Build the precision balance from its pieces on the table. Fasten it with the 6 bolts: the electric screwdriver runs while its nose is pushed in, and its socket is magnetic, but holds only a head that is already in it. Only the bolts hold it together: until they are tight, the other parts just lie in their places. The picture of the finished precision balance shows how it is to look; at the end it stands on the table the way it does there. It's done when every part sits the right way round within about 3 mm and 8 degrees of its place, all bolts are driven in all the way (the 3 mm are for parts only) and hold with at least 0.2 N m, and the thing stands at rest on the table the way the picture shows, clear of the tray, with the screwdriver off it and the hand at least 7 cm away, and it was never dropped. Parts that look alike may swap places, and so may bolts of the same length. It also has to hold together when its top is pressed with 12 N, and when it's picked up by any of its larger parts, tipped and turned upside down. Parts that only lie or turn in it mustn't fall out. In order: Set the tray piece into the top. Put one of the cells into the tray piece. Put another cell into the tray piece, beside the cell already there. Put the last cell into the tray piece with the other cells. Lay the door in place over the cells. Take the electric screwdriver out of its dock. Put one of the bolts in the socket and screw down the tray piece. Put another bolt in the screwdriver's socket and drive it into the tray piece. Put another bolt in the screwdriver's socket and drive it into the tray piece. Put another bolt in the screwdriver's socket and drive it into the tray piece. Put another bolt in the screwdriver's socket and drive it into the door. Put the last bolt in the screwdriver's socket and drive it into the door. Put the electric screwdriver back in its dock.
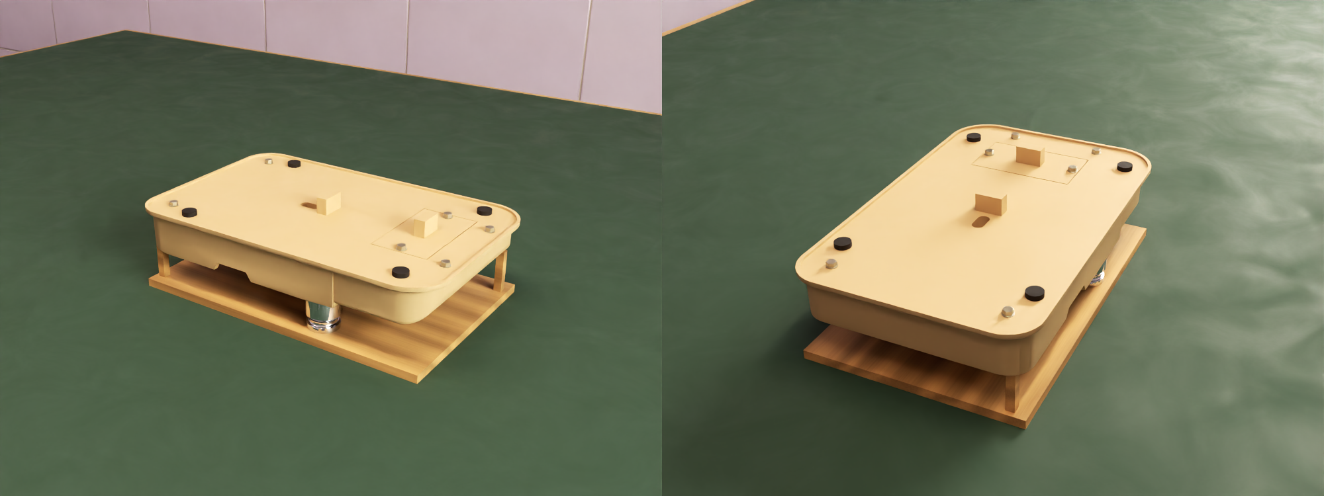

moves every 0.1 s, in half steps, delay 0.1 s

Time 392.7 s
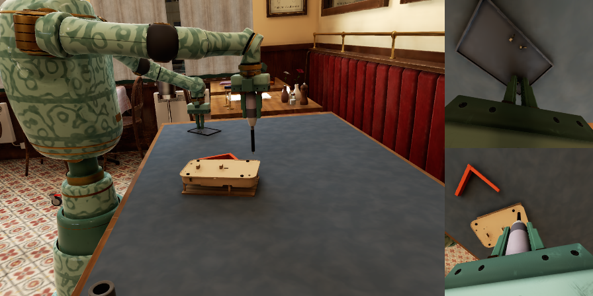C518 R519563514501600500595499470033e463502468 L463615683500600500403500525007e401529663

L498500500500500500497
hold
hold
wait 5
L500498498
L500498496
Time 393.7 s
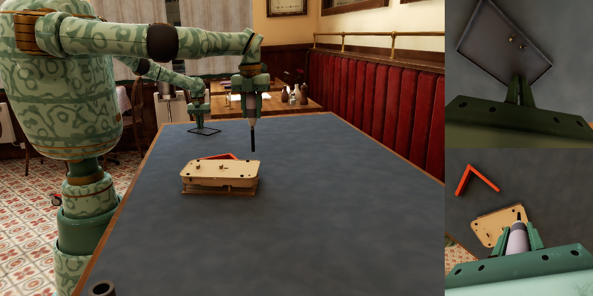C518 R519563514501600500595499470033e463502468 L463615683500600500403500525006e401529663

L498496494
L498496492
L501496488
L501500488
L498502492
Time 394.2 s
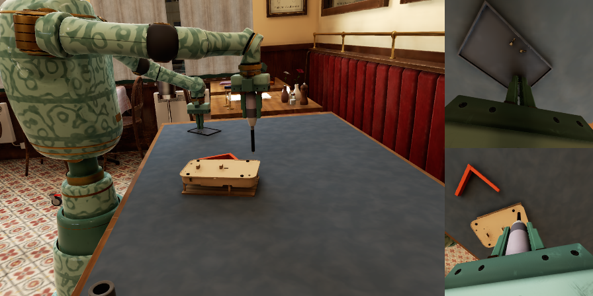C518 R519563514501600500595499470033e463502468 L463614681500600500403499525006e400528663

L500500494500500500515
L500498498500500500505
hold
L498500500
hold
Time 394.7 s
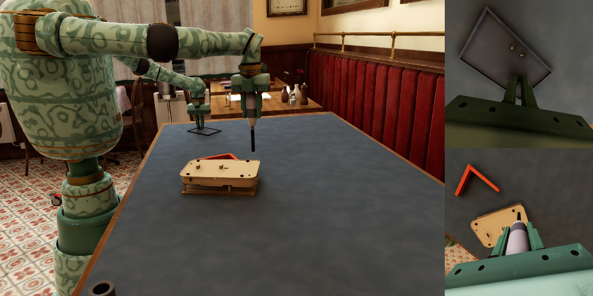C518 R519563514501600500595499470033e463502468 L463614680499600500403499525011e400529663

hold
L500498502
L500496504
L500496508
L499498514
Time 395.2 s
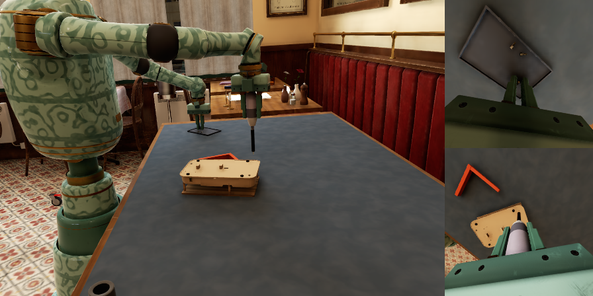C518 R519563514501600500595499470033e463502468 L463614680499600500403499525011e400529663

L497498516
L497498514
L498500510
hold
hold
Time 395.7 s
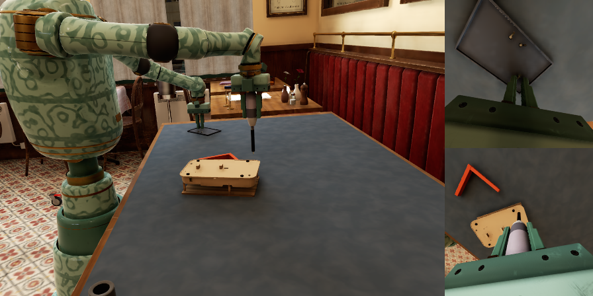C518 R519563514501600500595499470033e463502468 L463614684499600500403499525011e401529663

hold
hold
hold
hold
hold
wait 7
